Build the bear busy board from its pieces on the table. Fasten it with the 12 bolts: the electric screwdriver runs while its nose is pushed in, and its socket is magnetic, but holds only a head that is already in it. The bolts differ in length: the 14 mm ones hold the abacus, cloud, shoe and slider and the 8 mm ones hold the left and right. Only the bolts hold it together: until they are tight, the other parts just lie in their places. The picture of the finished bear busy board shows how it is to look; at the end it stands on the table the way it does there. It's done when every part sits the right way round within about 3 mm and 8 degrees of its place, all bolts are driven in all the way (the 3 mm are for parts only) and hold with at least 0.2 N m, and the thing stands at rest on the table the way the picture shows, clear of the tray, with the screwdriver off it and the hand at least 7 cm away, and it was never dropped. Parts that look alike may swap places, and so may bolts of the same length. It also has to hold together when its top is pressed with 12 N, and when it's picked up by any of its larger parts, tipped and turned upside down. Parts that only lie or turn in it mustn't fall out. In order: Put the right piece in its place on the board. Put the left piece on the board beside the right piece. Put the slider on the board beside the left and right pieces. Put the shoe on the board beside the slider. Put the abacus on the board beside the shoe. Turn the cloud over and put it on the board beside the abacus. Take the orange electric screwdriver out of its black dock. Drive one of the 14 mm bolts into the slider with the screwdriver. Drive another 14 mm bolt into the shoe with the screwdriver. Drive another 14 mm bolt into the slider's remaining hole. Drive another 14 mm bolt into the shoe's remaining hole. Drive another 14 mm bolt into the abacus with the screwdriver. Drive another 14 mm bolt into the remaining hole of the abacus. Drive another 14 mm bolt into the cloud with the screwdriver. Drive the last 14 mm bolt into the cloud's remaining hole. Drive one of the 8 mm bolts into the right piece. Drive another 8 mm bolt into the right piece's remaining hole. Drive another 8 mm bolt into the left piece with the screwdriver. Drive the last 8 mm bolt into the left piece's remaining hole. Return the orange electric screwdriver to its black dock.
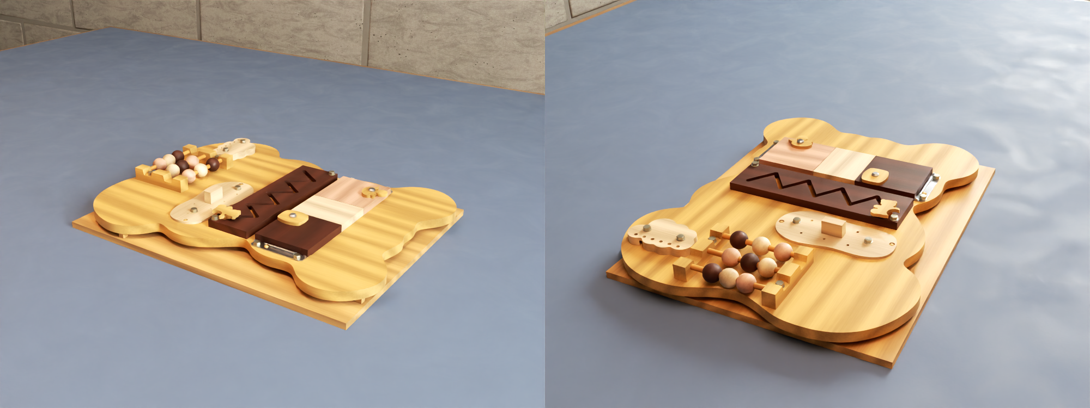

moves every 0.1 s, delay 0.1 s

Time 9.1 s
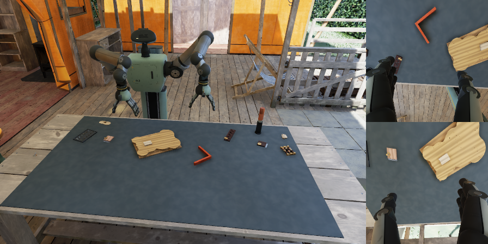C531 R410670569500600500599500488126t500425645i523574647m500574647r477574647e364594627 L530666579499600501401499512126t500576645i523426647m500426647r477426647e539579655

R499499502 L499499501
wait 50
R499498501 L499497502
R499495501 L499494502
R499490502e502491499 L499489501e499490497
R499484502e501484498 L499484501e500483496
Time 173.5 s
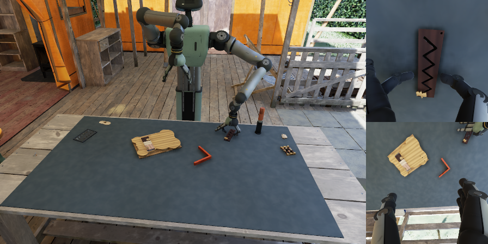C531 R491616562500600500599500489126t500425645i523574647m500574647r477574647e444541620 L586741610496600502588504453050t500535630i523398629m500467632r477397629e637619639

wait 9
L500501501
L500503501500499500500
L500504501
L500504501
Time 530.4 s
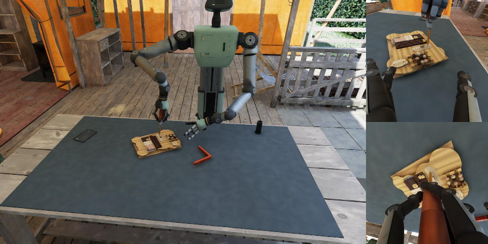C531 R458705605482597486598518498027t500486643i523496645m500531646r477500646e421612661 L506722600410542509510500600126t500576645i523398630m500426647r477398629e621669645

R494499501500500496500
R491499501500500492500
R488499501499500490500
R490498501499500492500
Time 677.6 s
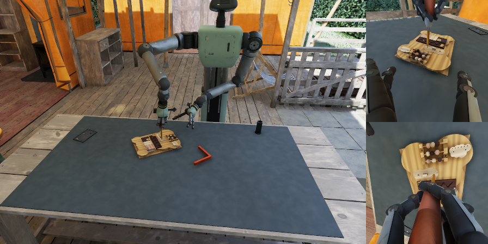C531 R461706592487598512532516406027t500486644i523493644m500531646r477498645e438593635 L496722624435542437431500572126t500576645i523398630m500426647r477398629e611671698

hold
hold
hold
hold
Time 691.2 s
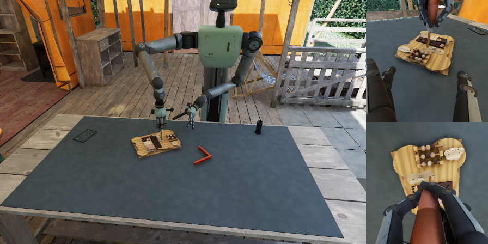C531 R460710592498600501532502405029t500481645i523495645m500527648r477499645e432595644 L496722624435542437431500572126t500576645i523398630m500426647r477398629e611671698

hold
hold
hold
hold
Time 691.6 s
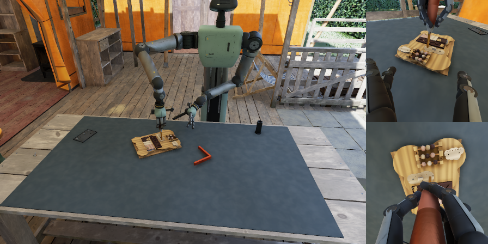C531 R460710592498600501532502405029t500481645i523495645m500527648r477500645e432595644 L496722624435542437431500572126t500576645i523398630m500426647r477398629e611671698

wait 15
Rt500505499i500502501r500503502
R502500502t500514495i500499499m500487497r500499500
R502497502t500524489i500493496m500481495r500494497
R498497499501500496500t500530484i500490494m500476493r500490495
R493498496503500491500
R488500494505500487500m500475492r500492496
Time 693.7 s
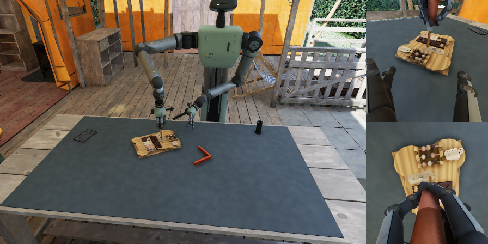C531 R459709592502600503532503405027t500483644i523493643m500527648r477497644e432595645 L496722624435542437431500572126t500576645i523398630m500426647r477398629e611671698

R486501492506500485500i500493496m500474492r500496498
R484502492506499485500r500497499
R483504492506500484500r500498499
R485504493506500486500m500474491
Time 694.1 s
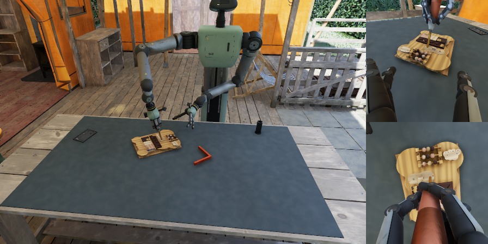C531 R453710589524596513534505406027t500483644i523493643m500527648r477496643e435598640 L496722624435542437431500572126t500576645i523398630m500426647r477398629e611671698

R488504495504500489500
R494500497502500493500m500473491
R499495500
R501486501
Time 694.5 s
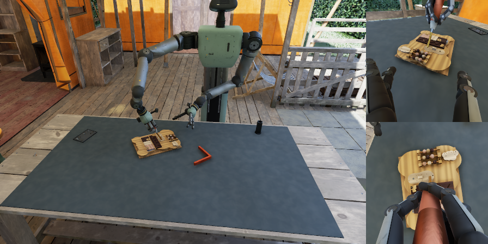C531 R449712587538591519534505406027t500484644i523493643m500528648r477496643e440601634 L496722623435542437431500572126t500576645i523398630m500426647r477398629e611671698

R501479502
R501475501i500494497
R501477501r500498499
R501484501
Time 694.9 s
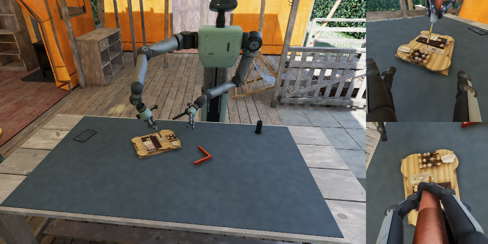C531 R449703587537591518534505406026t500484644i523493643m500528648r477496643e437596637 L496722624435542437431500572126t500576645i523398630m500426647r477398629e611671698

hold
hold
Rm500472490
hold
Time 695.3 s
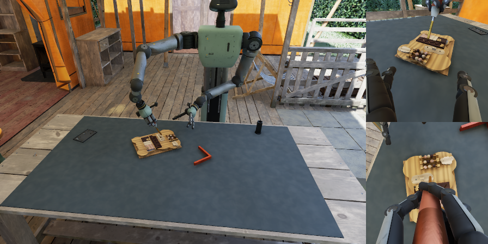C531 R449701587537591518534505406026t500484644i523493643m500528648r477496644e437596637 L496722623435542437431500572126t500576645i523398630m500426647r477398629e611671698

Rr500498500
hold
hold
hold
hold
Ri500494497
Rr500498499
hold
hold
hold
Rr500499499
hold
Ri500495497
Rm500471489r500499500
hold
hold
hold
hold
hold
Ri500495498
hold
hold
Ri500494497r500499500
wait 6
Rm500470488
hold
hold
Ri500495497
Rt500526485
Rr500499500
Ri500495498r500499500
Rr500499500
hold
hold
hold
Rt500526486r500500499
hold
hold
Rr500500501
hold
hold
hold
hold
Rm500469488
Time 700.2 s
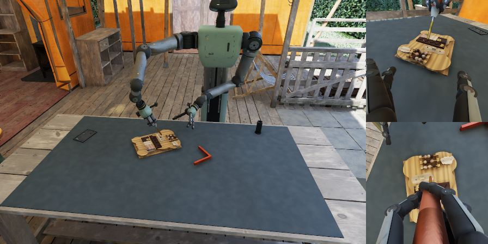C531 R449701587537591518534505406027t500484644i523494644m500528648r477498645e437596637 L496722623435542437431500572126t500576645i523398630m500426647r477398629e611671698

hold
hold
hold
hold
Ri500495498
hold
hold
Rm500469487
Ri500495497
hold
hold
hold
Ri500496498
hold
hold
hold
hold
hold
hold
hold
hold
hold
Rr500501500
hold
hold
hold
hold
hold
hold
hold
Ri500496499
Rr500501501
hold
Ri500495498
Ri500495497
Rt500525487
hold
hold
Ri500496498
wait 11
B500498500
B500493500
B500486500
B500480500
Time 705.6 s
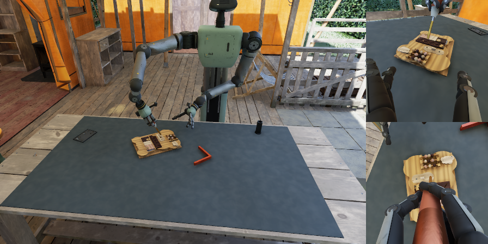C531 R446701587537591518534505406027t500484644i523494644m500528648r477498645e434596637 L494722624434542437431500572126t500576645i523398630m500426647r477398629e608671698

B500474500
B500469499
B500464499
B500459500
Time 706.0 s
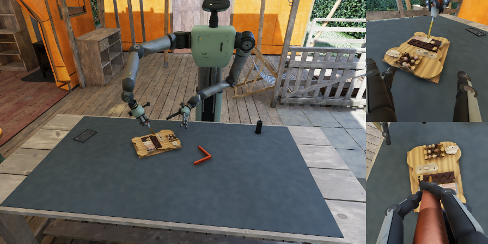C531 R432701589537591518534505406027t500484644i523494644m500528648r477498645e420596639 L480722625434542437431500572126t500576645i523398630m500426647r477398629e595671700

B500454500
B500451499
B500447499
B500444500
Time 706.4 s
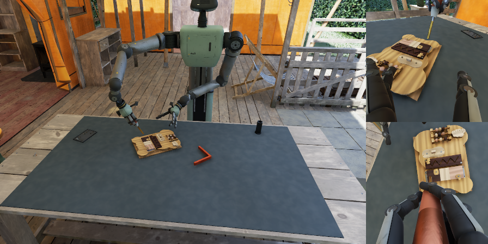C531 R410701592537591518534505406027t500484644i523494644m500528648r477498645e399596641 L458722628434542437431500572126t500576645i523398630m500426647r477398629e573671702

B501442500
B501439499
B500439499
B500438499
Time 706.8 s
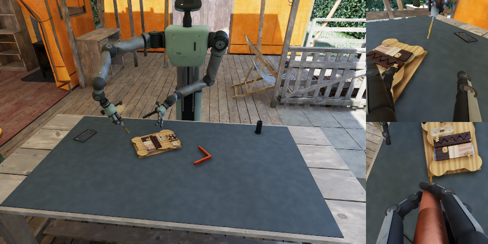C531 R384701594537591518534505406027t500484644i523494644m500528648r477498645e372596644 L432722631434542437431500572126t500576645i523398630m500426647r477398629e547671705

B500438499
B500439499
B500441500
B500443500
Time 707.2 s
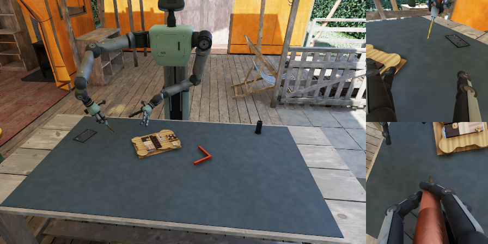C531 R356701598538591518534505406027t500484644i523494644m500528648r477498645e345596648 L404722634434542437431500573126t500576645i523398630m500426647r477398629e520671708

B500444499
B500447499
B500450500
B500455500
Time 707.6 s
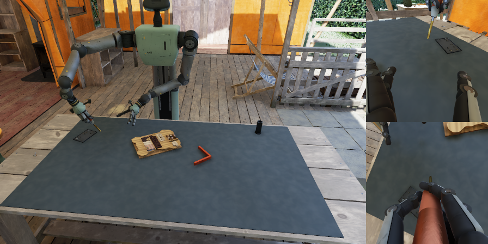C531 R333701601538591518534505406027t500484644i523494644m500528648r477498645e322596651 L381722637434542438431500573126t500576645i523398630m500426647r477398629e497671710

B500460499
B500465499
B500470500
B500475500
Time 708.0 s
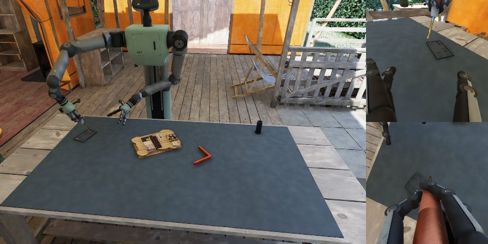C531 R317701603538591518533505406027t500484644i523494644m500528648r477498645e306596653 L365722639434542438431500573126t500576645i523398630m500426647r477398629e481671712

B500481500
B500488500
B500493500
hold
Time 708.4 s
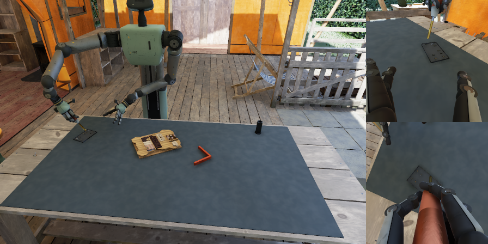C531 R310701604538591518533505406027t500484644i523494644m500528648r477498645e299596654 L359722639434542438431500573126t500576645i523398630m500426647r477398629e475671713

hold
hold
hold
hold
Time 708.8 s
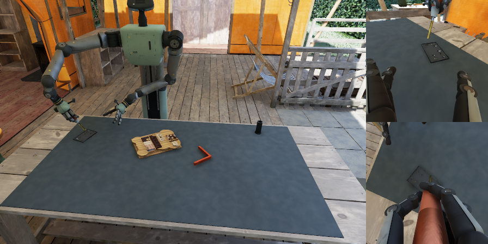C531 R311701603538591518533505406027t500484644i523494644m500528648r477498645e299596653 L359722639434542438431500573126t500576645i523398630m500426647r477398629e475671713

hold
hold
hold
hold
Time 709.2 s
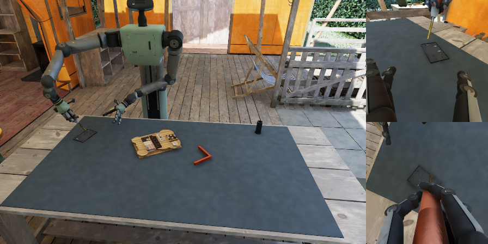C531 R311701604538591518533505406027t500484644i523494644m500528648r477498645e299596653 L359722639434542438431500573126t500576645i523398630m500426647r477398629e475671713

hold
hold
hold
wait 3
R502498503500502502500
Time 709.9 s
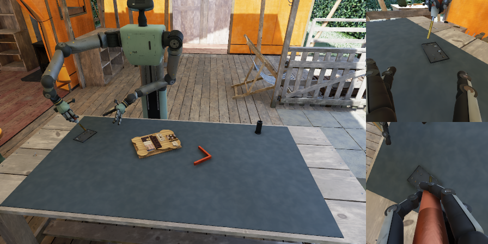C531 R311701604538591518533505406027t500484644i523494644m500528648r477498645e299596653 L359722639434542438431500573126t500576645i523398630m500426647r477398629e475671713

R503498505501505504500
R504497507501509506500
R505497510501512509500
R506497515502518513500
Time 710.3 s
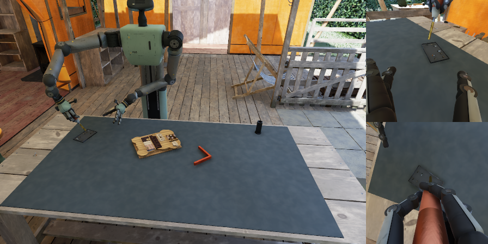C531 R312701606531594516521509403027t500484644i523494644m500528648r477498645e296595659 L359722639434542438431500573126t500576645i523398630m500426647r477398629e475671713

R507498519502525516500
R509499522501528517500
R511501522500528518500
R510503518499525515500
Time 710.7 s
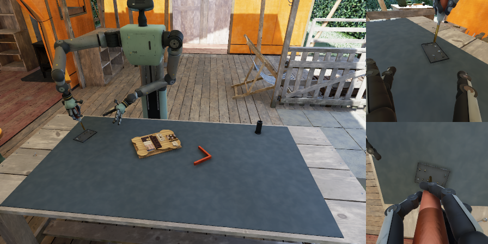C531 R315702615510599509478511403027t500484644i523494644m500528648r477498645e290595670 L359722640434542438431500573126t500576645i523398630m500426647r477398629e475671713

R508506514499519511500
R504507509499513508500e500501499
R502507506499508505500 Le498500499
R501504503
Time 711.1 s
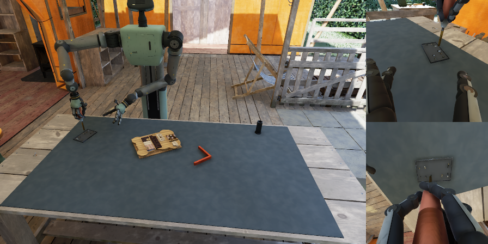C531 R316706619499600506456505410027t500484644i523494644m500528648r477498645e290595671 L359722639434542438431500573126t500576645i523398630m500426647r477398629e475672713

R501503502
R500502502500500500500i500495498
hold
R501498501
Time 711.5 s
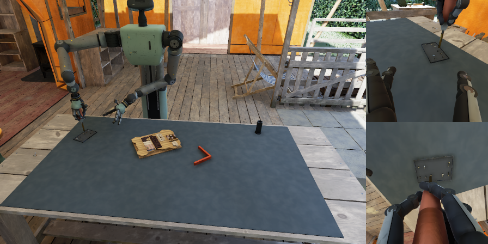C531 R316707619499600506456505410027t500484644i523494644m500528648r477498645e290596670 L359722639434542438431500573126t500576645i523398630m500426647r477398629e475671713

Ri500495497
hold
hold
Rt500524488
hold
Ri500496498
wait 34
Ri500496499
hold
hold
hold
Ri500495497
hold
hold
Ri500496498
hold
hold
hold
hold
hold
hold
hold
hold
hold
hold
hold
hold
hold
hold
hold
hold
hold
hold
hold
hold
hold
R500498501500500501500
R499498502
R497498502500500501500
R496498503
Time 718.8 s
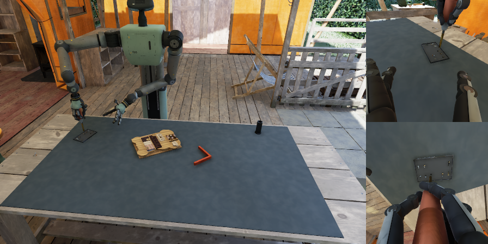C531 R315707619498600507456505410027t500484644i523494644m500528648r477498645e290596671 L359722639434542438431500573126t500576645i523398630m500426647r477398629e475671713

R496498503501500501500
R497498502
R499498501500500501500
hold
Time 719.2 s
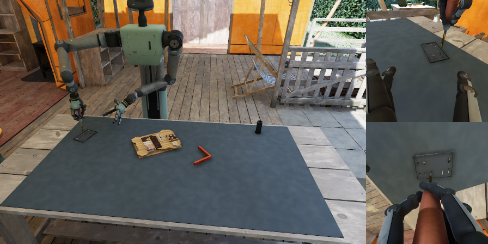C531 R313707620497600508456506411027t500484644i523494644m500528648r477498645e290596671 L359722639434542438431500573126t500576645i523398630m500426647r477398629e475671713

hold
hold
R501498501
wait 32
R503500500
R504502499499500499500
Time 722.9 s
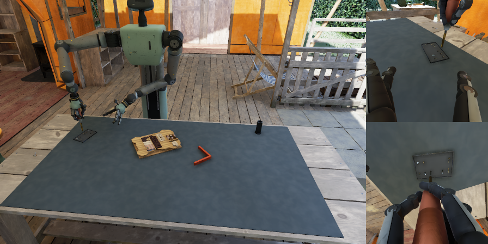C531 R313708620497600508456505410027t500484644i523494644m500528648r477498645e290596670 L359722639434542438431500573126t500576645i523398630m500426647r477398629e475671713

R506506497
R507508497499500499500
R506507499
R503504500
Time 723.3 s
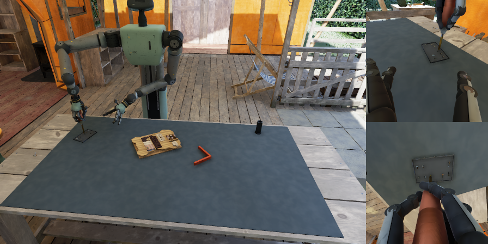C531 R316711619499600506456505410027t500484644i523494644m500528648r477498645e291598669 L359722639434542438431500573126t500576645i523398630m500426647r477398629e475671713

R500502501
R500501501
hold
R501499501
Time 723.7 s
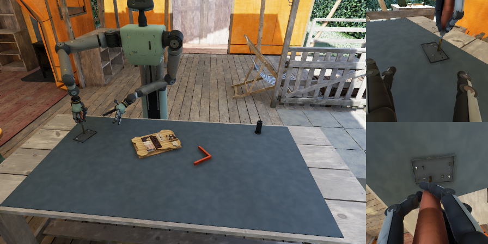C531 R315713619499600506456505410027t500484644i523494644m500528647r477498645e291598668 L359722639434542438431500573126t500576645i523398630m500426647r477398629e475671713

hold
Rt500524489
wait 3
R501499500500497500500
R502499498500492500500
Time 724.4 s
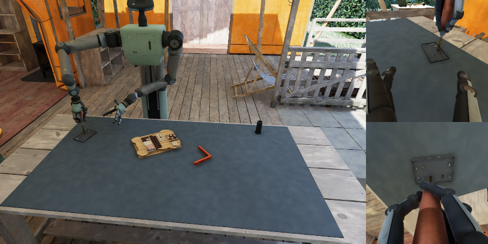C531 R315713619499600506456505410026t500484644i523494644m500528648r477498645e291598668 L359722639434542438431500573126t500576645i523398630m500426647r477398629e474671713

R503499496500484500500
R504499493500475500500
R504498491500469500500
R504498490499465500500
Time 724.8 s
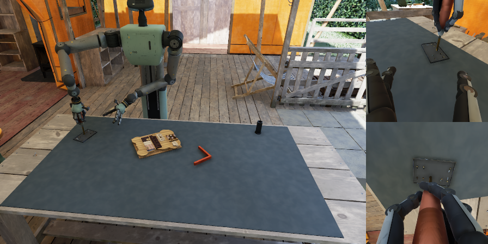C531 R316713616497600506485506401027t500484644i523494644m500528648r477498645e293598665 L359722639434542438431500573126t500576645i523398630m500426647r477398629e474671713

R504498489499462500500
R504498489500462500500e506495488
R504498489500462500500
R505498489500463500500
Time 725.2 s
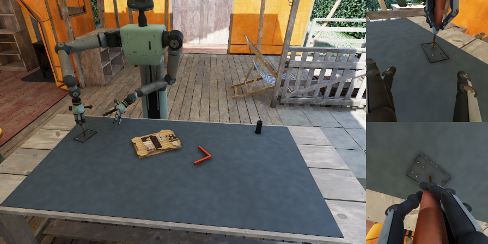C531 R317713611495600504541506409027t500485644i523494644m500529648r477498645e295596661 L359722639434542438431500573126t500576645i523398630m500426647r477398629e474671713

R504498490500463500500
R505498490499462500500e505495491
R506499490499463500500 Le499502500
R506499488500463500500
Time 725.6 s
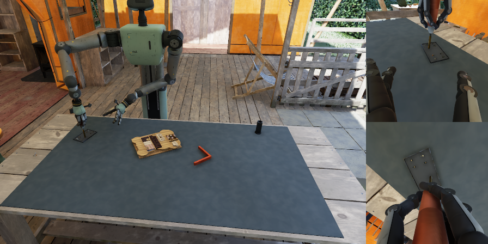C531 R319713606494600500584505446027t500485644i523494644m500529648r477498645e297595657 L359722639434542438431500573126t500576645i523398630m500426647r477398629e474671713

R505498488500462500500
R504499487500462500500
R502499488500464500500
R501499489499467500500e502504497
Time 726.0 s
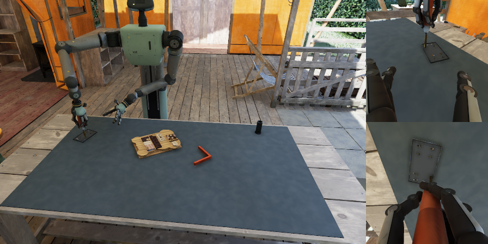C531 R320713600495600497600505500027t500485644i523494644m500529647r477498645e299594654 L359722639434542438431500573126t500576645i523398630m500426647r477398629e474671713

R500499490499474500500e501508499
R500499489499485500500
R502499490499495500500
R504499493499503500500r500499500
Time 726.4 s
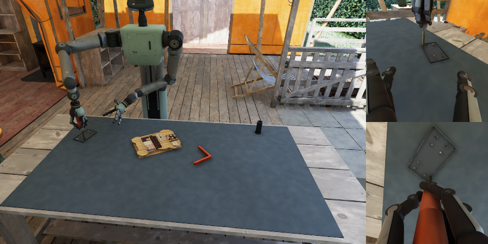C531 R320713595496600495595505532026t500485644i523494644m500529647r477498645e300595652 L359722640434542438431500573126t500576645i523398630m500426647r477398629e474671713

R506498497499507500500
R506498499499506499500
R505498500499504499500
Ri500497499r500499499
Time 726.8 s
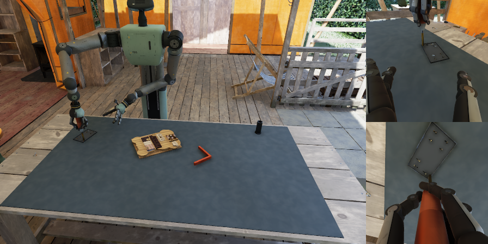C531 R321713594495600496597506525027t500484644i523494644m500528648r477498646e301596651 L359722639434542438431500573126t500576645i523398630m500426647r477398629e474671713

hold
hold
hold
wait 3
R504498500499499498500
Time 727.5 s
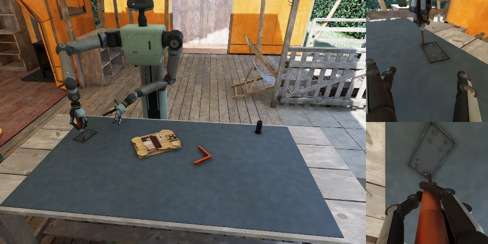C531 R321713594494600496597507524027t500484644i523494644m500528648r477498645e301596651 L359722639434542438431500573126t500576645i523398630m500426647r477398629e475671713

R504498500499496498500
R503497500499492497500
R503497500499488497500
R502496501499487498500t500523488
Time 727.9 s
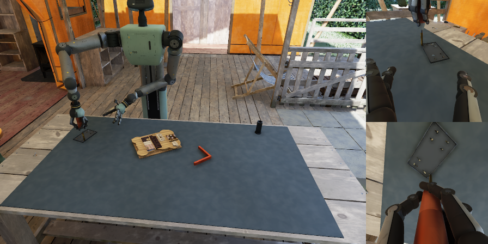C531 R322713593496600495593505536027t500485644i523494645m500529648r477498645e301596651 L359722639434542438431500573126t500576645i523398630m500426647r477398629e475671713

R501492500499489498500i500496498
R501490499500492498500
R502489498500496499500
R502489497500498500500
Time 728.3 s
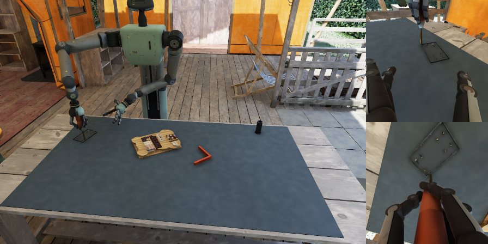C531 R322709592499600494588503547027t500485644i523494645m500529648r477498645e300594652 L359722639434542438431500573126t500576645i523398630m500426647r477398629e475671713

R502492497
R503495498
R502497499
hold
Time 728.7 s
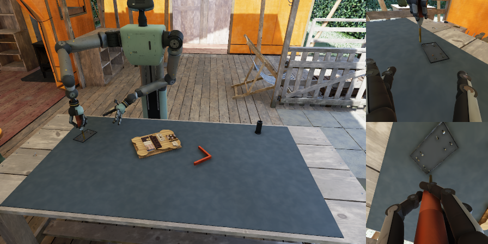C531 R322708591499600495588503548027t500485644i523494645m500529648r477498645e300593652 L359722639434542438431500573126t500576645i523398630m500426647r477398629e475671713

hold
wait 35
R501497502500501500500 L502499501
R501497503498506500500 L508498500
R502496505496513500500 L516497498
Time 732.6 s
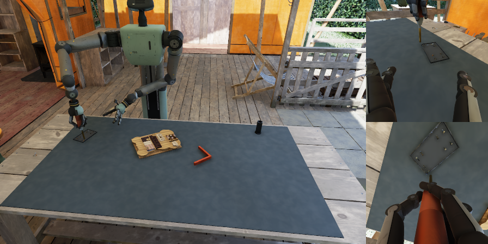C531 R322708591499600494589504546027t500485644i523494645m500529648r477498645e300593653 L359722639434542438431500573126t500576645i523398630m500426647r477398629e476671713

R503495510494522498500 L525497494
R503494514491530497500 L534497490
R503495519489538495500e482503533 L542495487
R504495520487543492500 L548495486e542501496
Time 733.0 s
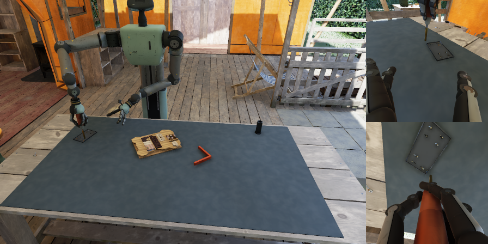C531 R323707595498599484599504510027t500485644i523494645m500529648r477498645e293595664 L371721636434542438431500573126t500576645i523398630m500426647r477398629e488671713

R504496520486544490500e484505538 L548495486
R504498520487543488500 L545494487
R504499519487541486500 L545493487
R503502519487539485500 L548496486
